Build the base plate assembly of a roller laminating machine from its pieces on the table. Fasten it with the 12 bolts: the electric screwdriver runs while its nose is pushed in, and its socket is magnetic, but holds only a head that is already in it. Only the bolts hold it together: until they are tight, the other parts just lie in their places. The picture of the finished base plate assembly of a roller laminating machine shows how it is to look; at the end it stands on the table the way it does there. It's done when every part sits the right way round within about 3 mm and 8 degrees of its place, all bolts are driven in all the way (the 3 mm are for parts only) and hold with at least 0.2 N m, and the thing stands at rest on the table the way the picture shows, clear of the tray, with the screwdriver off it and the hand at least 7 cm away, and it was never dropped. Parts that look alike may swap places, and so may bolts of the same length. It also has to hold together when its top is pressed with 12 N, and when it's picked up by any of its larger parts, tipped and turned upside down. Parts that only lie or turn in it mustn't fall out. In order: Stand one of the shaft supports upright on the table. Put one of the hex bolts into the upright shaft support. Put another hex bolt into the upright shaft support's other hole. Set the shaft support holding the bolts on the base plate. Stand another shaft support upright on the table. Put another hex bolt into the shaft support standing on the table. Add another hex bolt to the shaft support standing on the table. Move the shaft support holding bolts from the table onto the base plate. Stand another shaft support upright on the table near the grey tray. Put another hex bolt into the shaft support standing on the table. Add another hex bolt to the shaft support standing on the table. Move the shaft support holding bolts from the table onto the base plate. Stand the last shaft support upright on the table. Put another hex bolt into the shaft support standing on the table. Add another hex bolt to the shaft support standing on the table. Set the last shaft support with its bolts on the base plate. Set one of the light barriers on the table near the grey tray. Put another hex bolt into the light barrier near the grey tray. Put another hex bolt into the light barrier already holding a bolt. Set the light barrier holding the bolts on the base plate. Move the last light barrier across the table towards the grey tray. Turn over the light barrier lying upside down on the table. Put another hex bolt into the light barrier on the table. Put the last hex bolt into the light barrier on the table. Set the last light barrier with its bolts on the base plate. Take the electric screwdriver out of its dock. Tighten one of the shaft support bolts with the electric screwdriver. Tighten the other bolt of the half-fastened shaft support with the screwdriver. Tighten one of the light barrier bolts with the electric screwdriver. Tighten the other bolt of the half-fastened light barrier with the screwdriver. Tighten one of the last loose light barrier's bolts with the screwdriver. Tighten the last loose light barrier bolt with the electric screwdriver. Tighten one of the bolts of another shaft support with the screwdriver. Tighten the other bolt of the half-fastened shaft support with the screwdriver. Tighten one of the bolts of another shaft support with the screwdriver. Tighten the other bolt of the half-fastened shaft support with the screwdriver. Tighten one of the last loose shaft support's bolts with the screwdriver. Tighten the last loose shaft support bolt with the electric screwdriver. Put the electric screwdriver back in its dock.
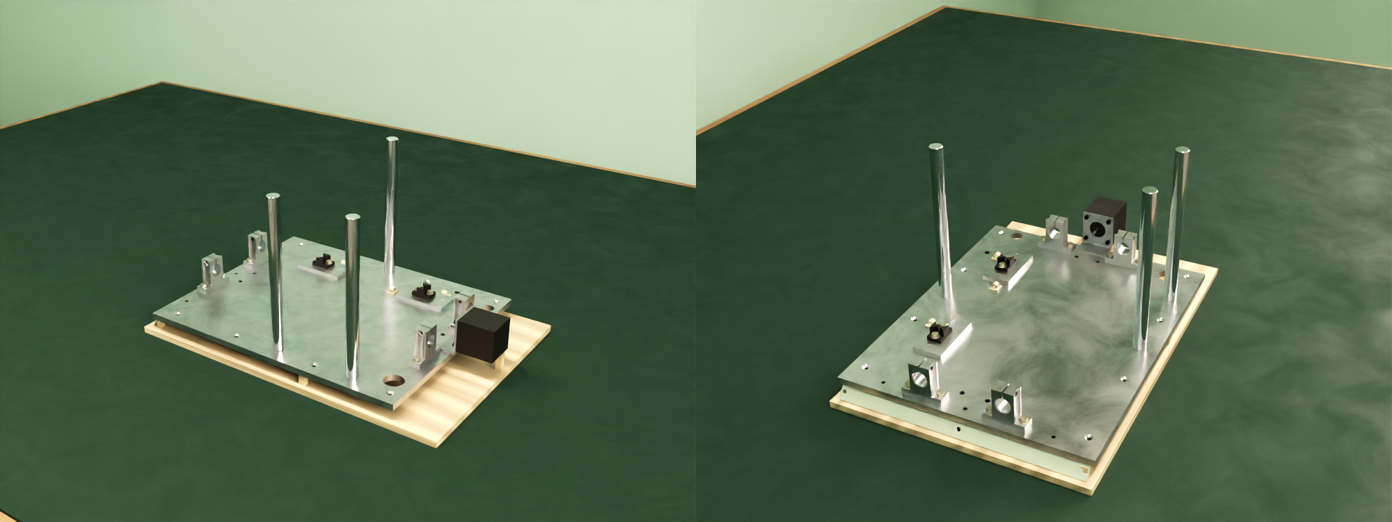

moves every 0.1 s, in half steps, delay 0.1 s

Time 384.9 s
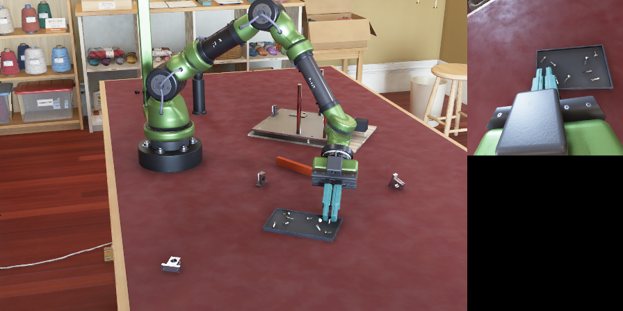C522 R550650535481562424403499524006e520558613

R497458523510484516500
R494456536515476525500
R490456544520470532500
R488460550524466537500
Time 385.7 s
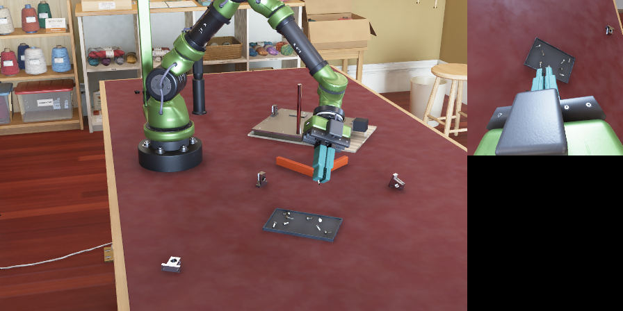C522 R546635552482573434412458477006e504541617

R487486551524454537500
R488490550522454536500
R488494550522454536500
R485498547522452536500
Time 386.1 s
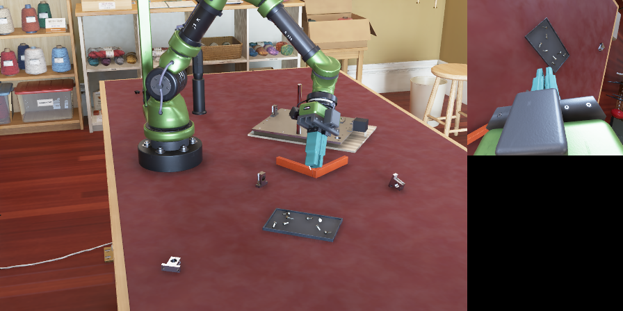C522 R543633564483579442444443439006e498536618

R483500546522452536500
R481502546521452535500
R480504543522452533500
R479510542522450533500
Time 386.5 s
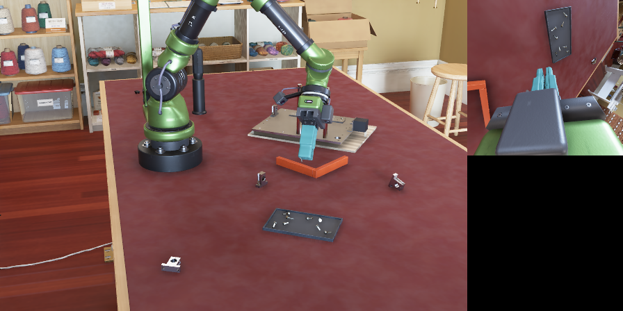C522 R539633574481583448485445418006e494534619

R479512542522450533500
R476514542520450532500
R473516540520450532500
R471520536520450532500e494498492
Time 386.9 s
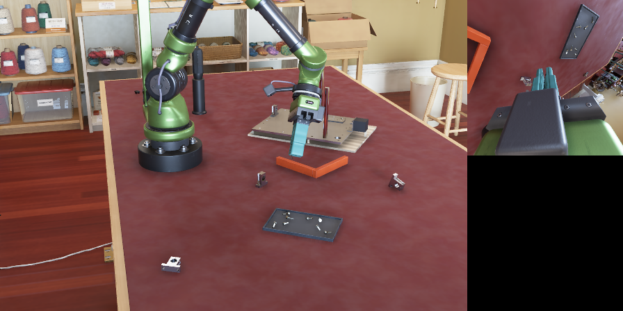C522 R535635582480586453524458412006e491532620

R469526534520450532500
R468532533522450530500
R468538533522452530500
R469540529518458528500
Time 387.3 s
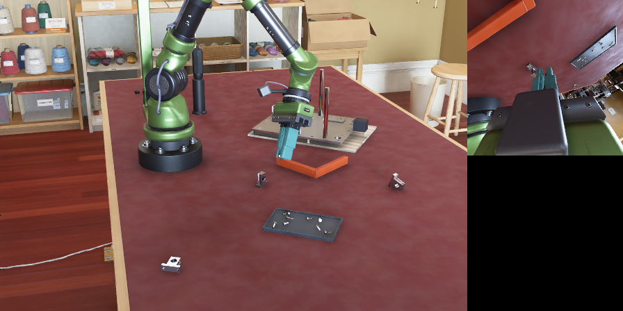C522 R528641589476587458562481424006e492533618

R473538524515466523500
R479534516511478514500
R487528510508486509500
R493518505
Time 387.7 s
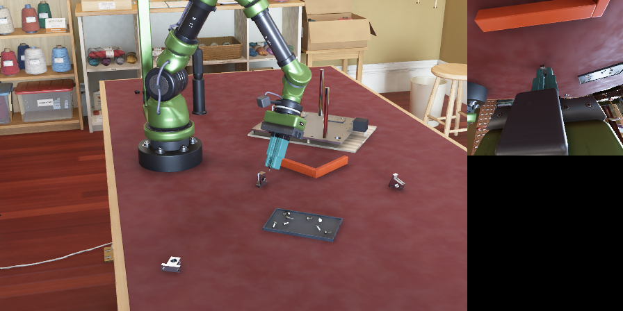C522 R523649594472588461579498439006e496535617

R499508502
hold
hold
hold
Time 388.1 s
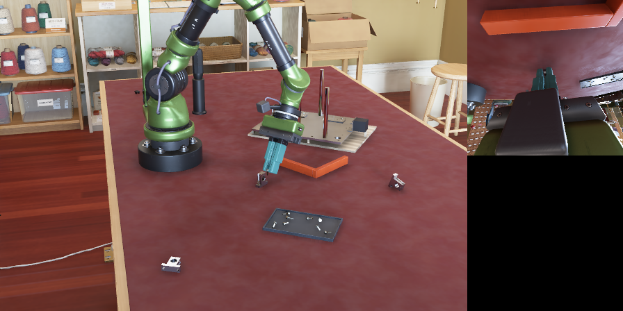C522 R522651594471588461580500440006e496535616

hold
hold
R500500500500498500500
hold
R500500500500500500500
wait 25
R498500499
R498502496
R495504493
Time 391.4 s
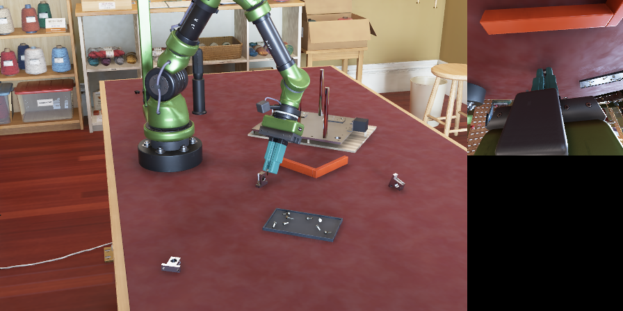C522 R522651594471588461580500440006e496535616

R494506492
R494506492500498500500
R495506493
R495506496
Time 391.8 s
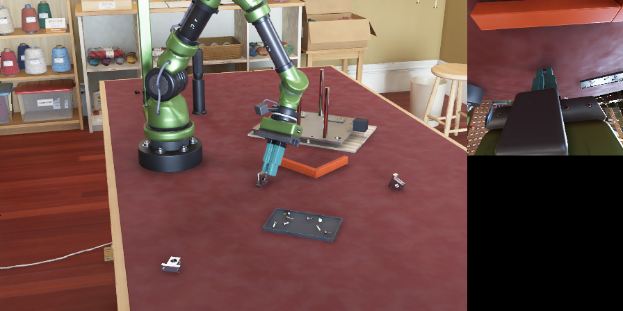C522 R521652592472588461581500441006e496536616

R497506497
R500506500
hold
R500502503
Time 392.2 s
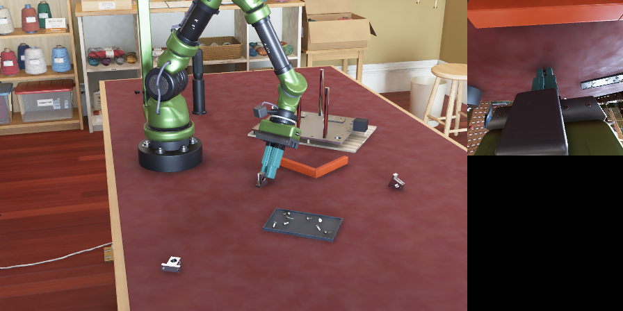C522 R521653592472588461581500441006e497536615

R499500502
R498500499
R498500496
R500502497
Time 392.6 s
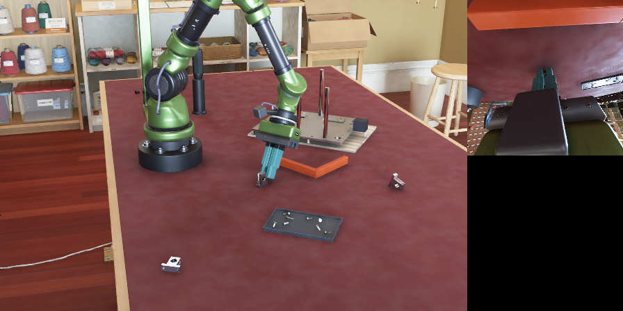C522 R520654592472588461581500441006e497536615

R501502498
R503500500
R503500503
hold
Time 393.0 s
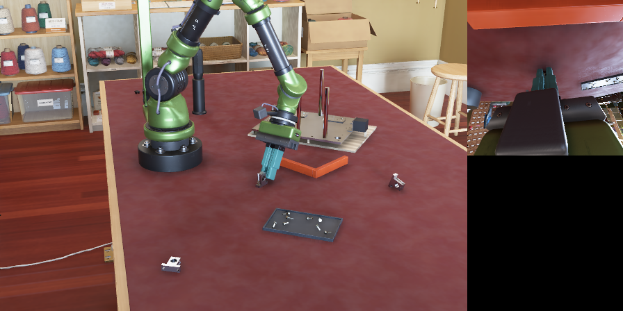C522 R521654592472588461581500441006e498536615

R500502500
R498502499
hold
hold
hold
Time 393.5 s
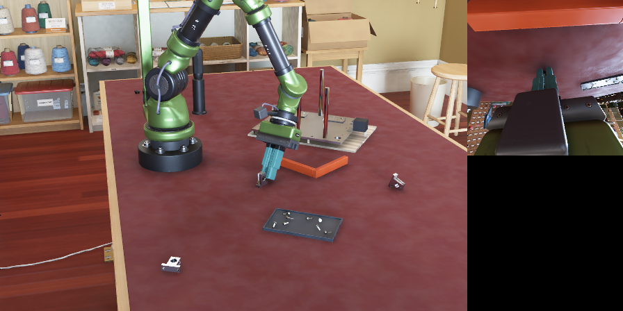C522 R521654592472588461581500441006e498537615

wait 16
R500502500500500500490
hold
R500502500500500500514
R500502500500500500506
hold
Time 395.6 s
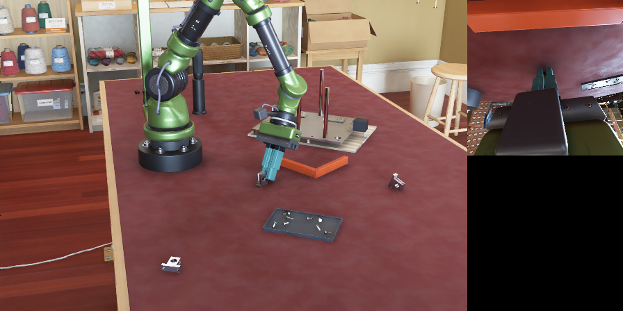C522 R521655592472588461581500441006e498537615

hold
hold
hold
hold
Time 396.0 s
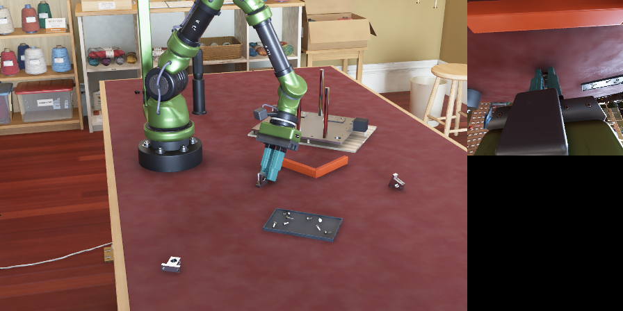C522 R521655592472588461581500441012e498537615

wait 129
R500496503
R502490504
R502482504
R505474504498502499514
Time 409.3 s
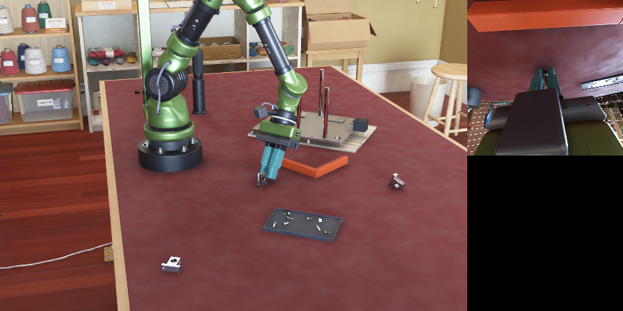C522 R521652593472588461581500441012e497536616

R505468504497508497500
R503466503495516493500
R500472497490526490500
R498478493487536484500
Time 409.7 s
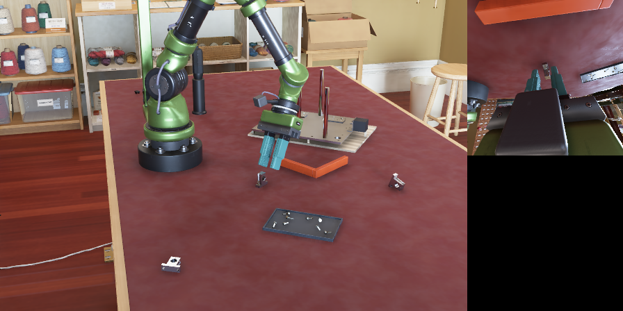C522 R521645593471587460571492430026e492533618

R495484491482546480500
R492488488479552478500
R490492487481556476500
R491492485481556476500
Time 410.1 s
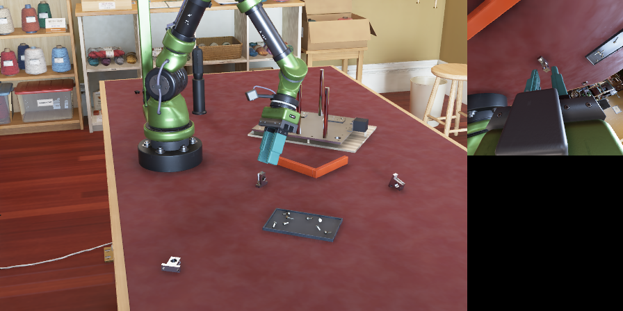C522 R520643591471587460541473413026e490532620

R491492485479554475500
R490494487479554475500
R490496487479556475500
R491496485479556475500
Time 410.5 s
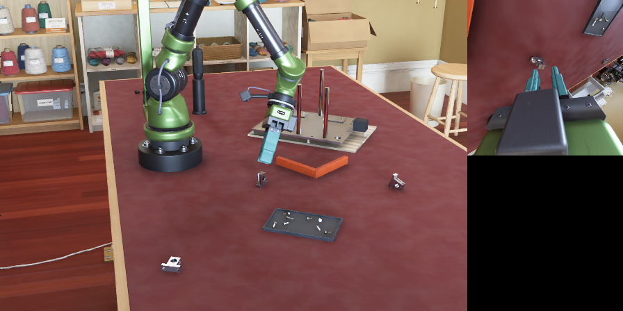C522 R518642587470586459498456410026e489531621

R491496485479554475500
R490496487479554475500
R490496487477554474500
R491496485477554474500e498500496
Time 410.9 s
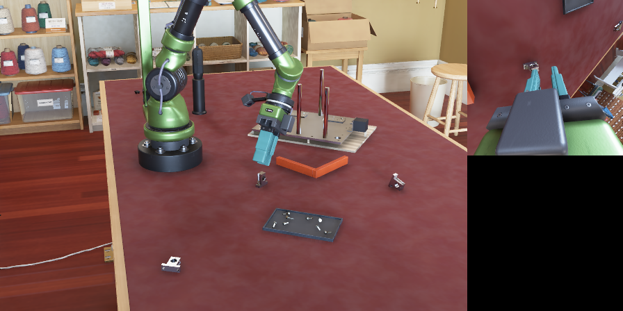C522 R516641584469585457450447431026e488531622

R491498485479554475500
R490500487479554475500
R489502488477554474500
R489502488477554474500
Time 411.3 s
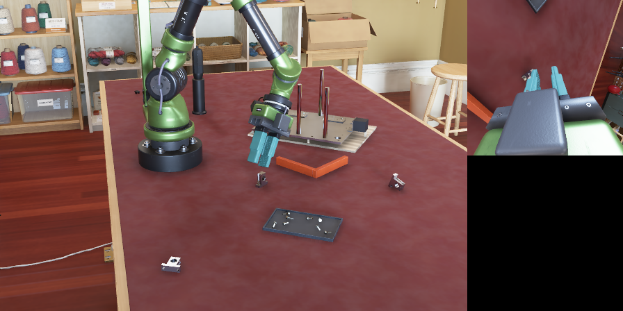C522 R514641582468584456422450461026e488531621

R490502490477554474500
R490502490477554474500
R490502490476554473500
R489504488477554471500
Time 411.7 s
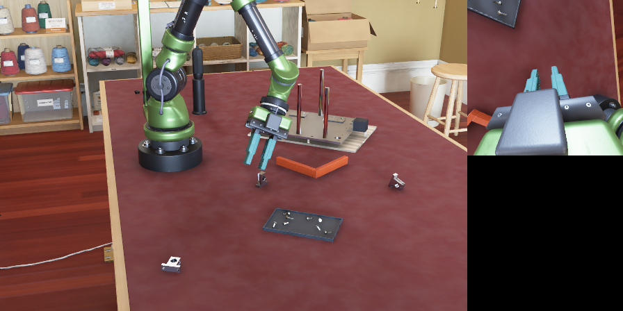C522 R512641579467583455407465504026e488531622

R490506487477552471500
R490506487477552474500
R490508490479548475500
R492510491482542478500
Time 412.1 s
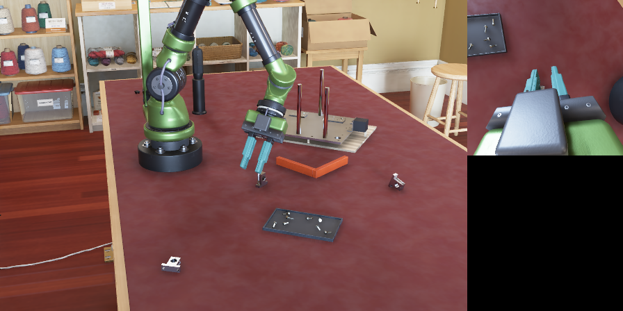C522 R509643576466582454412490546026e490531622

R492510494485534483500
R495508496490524487500
R498506499495512493500
R500504500
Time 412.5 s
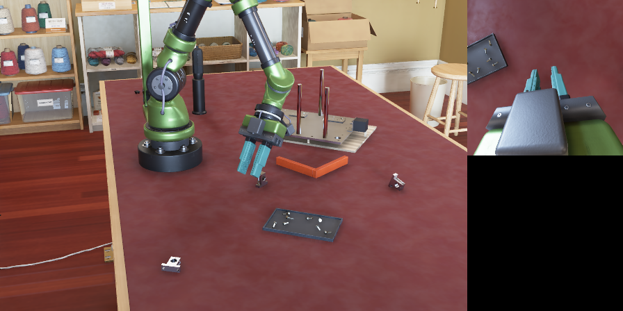C522 R508644576466582454419499559026e491532622

hold
R500502500500500500500
hold
hold
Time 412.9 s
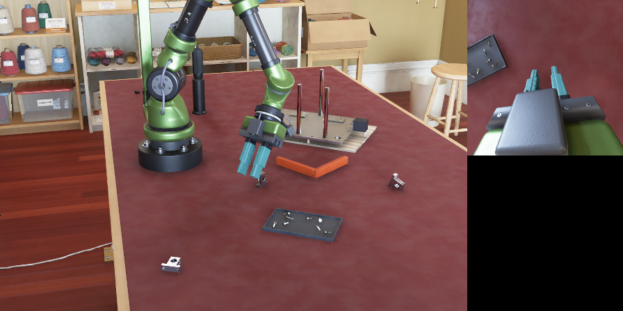C522 R509645576466582454419499559026e492532622

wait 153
R500500500500500500503
R505498507504500495500
R511496514510500490500
R521494525521500484496
R531494535529500480500
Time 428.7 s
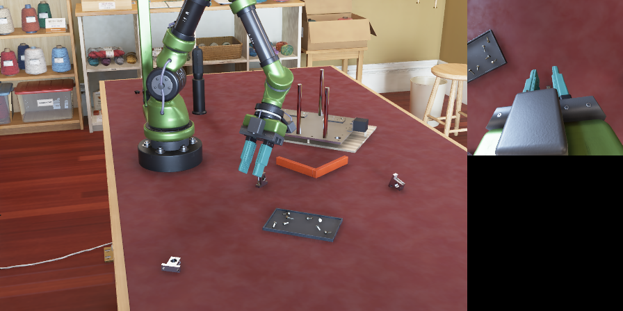C522 R512644580473589464419500559029e488530622

R536492542533498475500
R533490542533498475506
R525490536526500480500
R518494525519500487500
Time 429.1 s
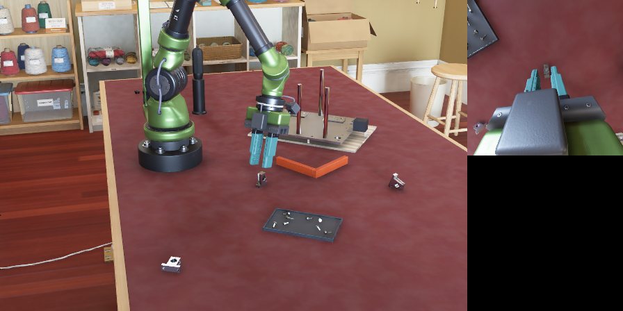C522 R517642587487597482419500559025e480528621

R510498513511500493500
R503498503
hold
hold
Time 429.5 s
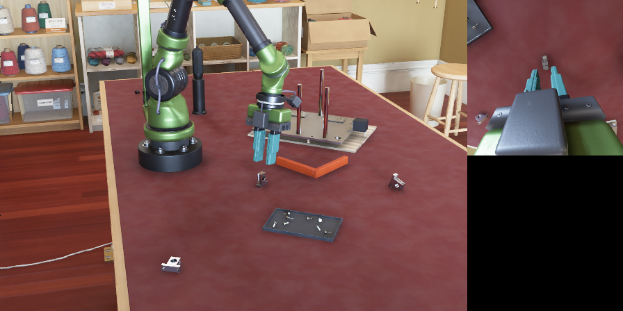C522 R519642589490599486419500559025e478528621

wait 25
R500504500
R498510499
R497520497
R495530496
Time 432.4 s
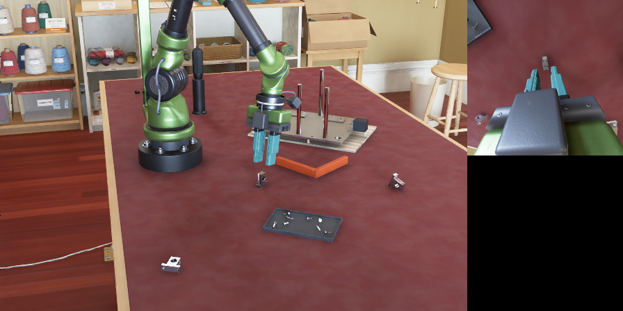C522 R519643588490598486419500559025e480528620

R497532495
R497528495
R498522496
R500516497
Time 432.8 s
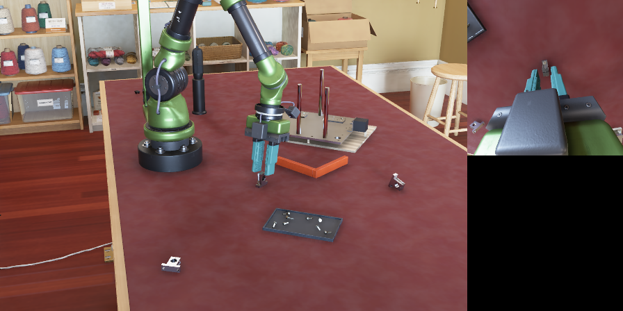C522 R518650587489598486419500559025e485530618

R498508499
hold
R500500500
hold
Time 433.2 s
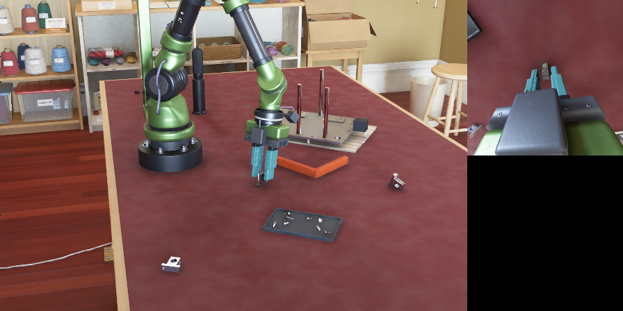C522 R518651587490599486419500559025e486530618

R500500500500500500481
hold
hold
hold
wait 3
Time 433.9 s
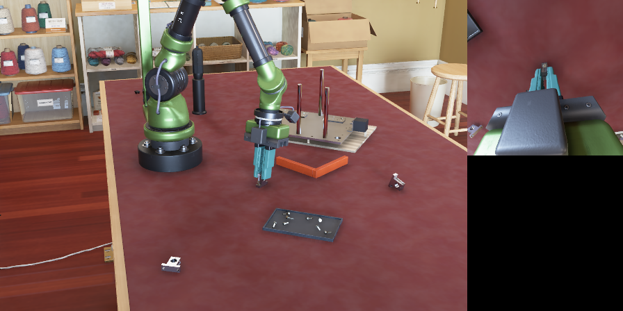C522 R518651587490599486419500559011e486530618

hold
hold
hold
hold
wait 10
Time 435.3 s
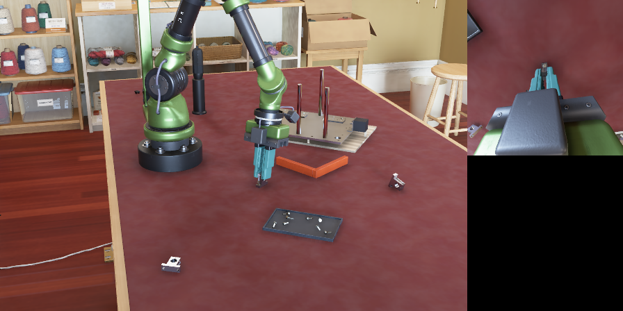C522 R518651587490599486419500559011e486530618

hold
hold
hold
hold
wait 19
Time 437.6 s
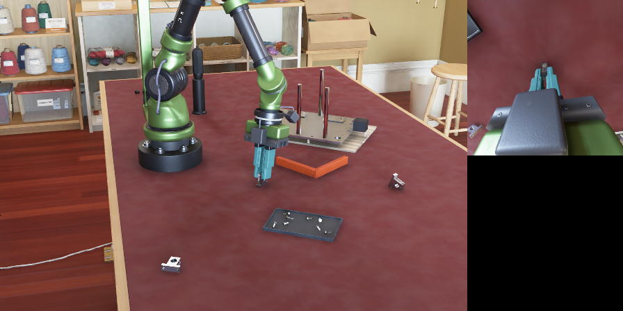C522 R518651587490599486419500559011e486530618

hold
hold
hold
hold
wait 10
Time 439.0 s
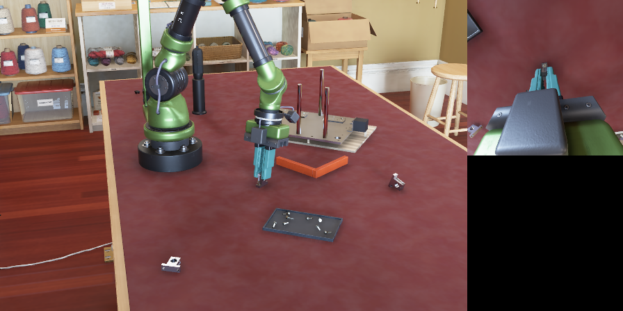C522 R518651587490599486419500559011e486530618

hold
hold
hold
hold
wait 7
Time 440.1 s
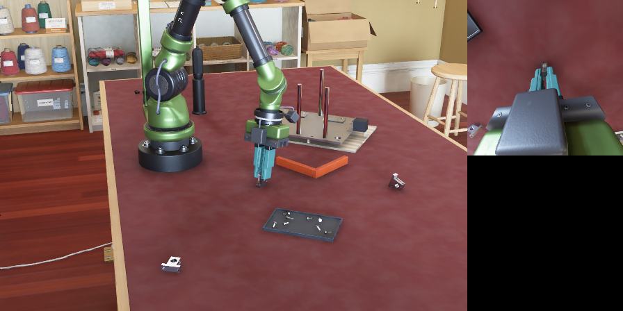C522 R518651587490599486419500559011e486530618

hold
hold
hold
hold
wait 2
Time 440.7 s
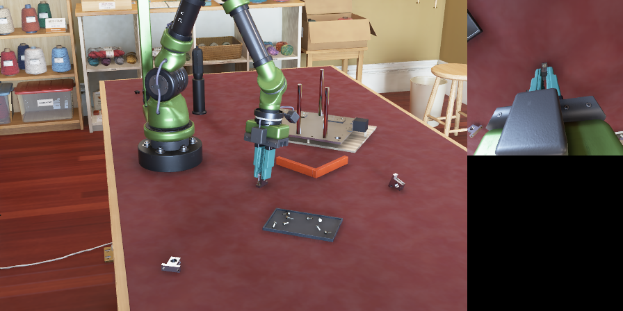C522 R518651587490599486419500559011e486530618

hold
hold
hold
hold
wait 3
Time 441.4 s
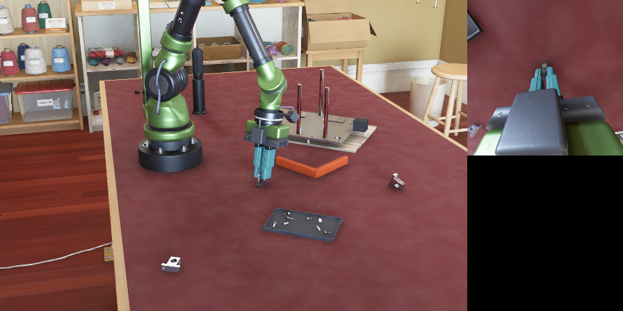C522 R518651587490599486419500559011e486530618

hold
hold
hold
hold
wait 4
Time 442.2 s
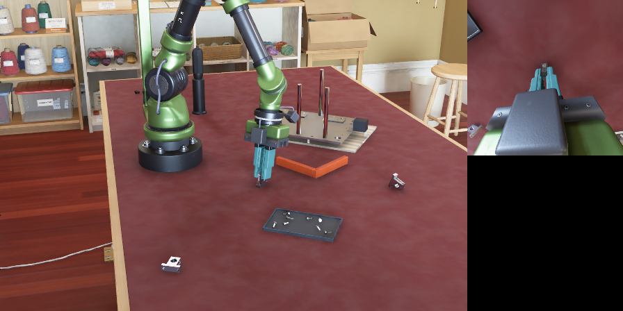C522 R518651587490599486419500559011e486530618

R500496500
R500490500
R500480500
R499470502500498500500
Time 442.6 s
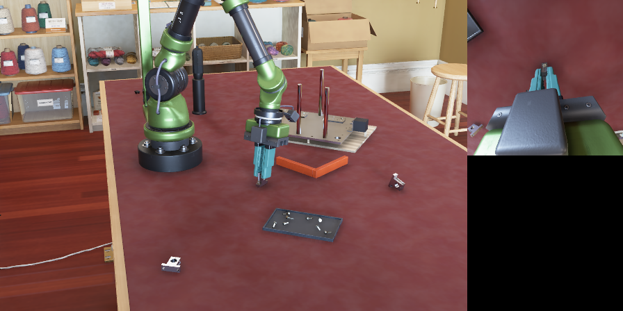C522 R518650587490599486419500559011e484530618

R503462505500494500500
R508460512503486500500
R515462523503474500500
R522466533506462499500
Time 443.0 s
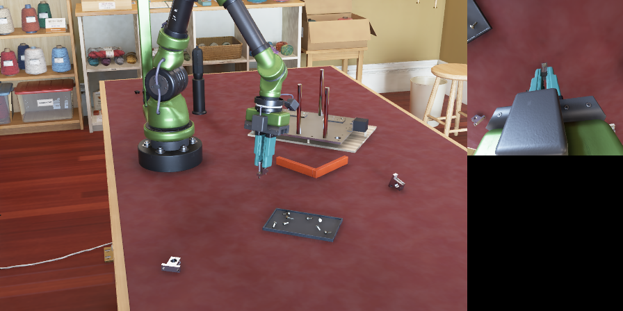C522 R519642589491599486415499552011e477527622

R529470547507450501500
R533476555508442499500
R530482561507438498500
R531484564507438498500
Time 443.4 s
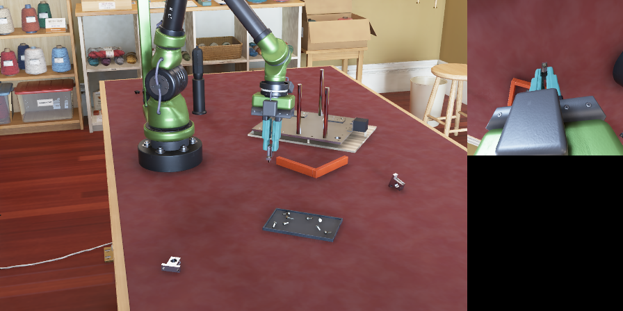C522 R525636599496599489401498517011e472526625

R529486565507436498500
R527486568505436497500
R521488569504436498500
R520490570504436498500
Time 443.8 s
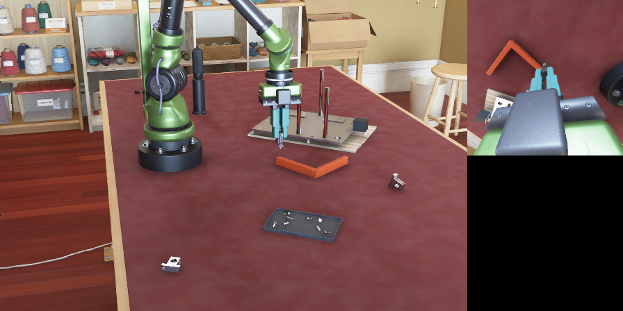C522 R531633614503600492405500470011e470525627

R519490572504436498500
R515492574503436497500
R511494576503436497500
R507496573501436496500
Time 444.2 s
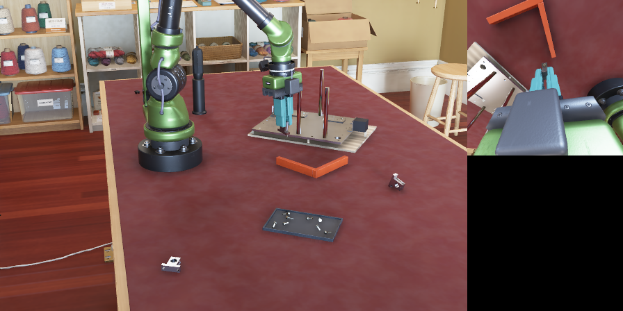C522 R534631629507600496429502429011e469525629

R506496572501438496500
R503496572500438497500
R501498575500436497500
R498500576500436497500
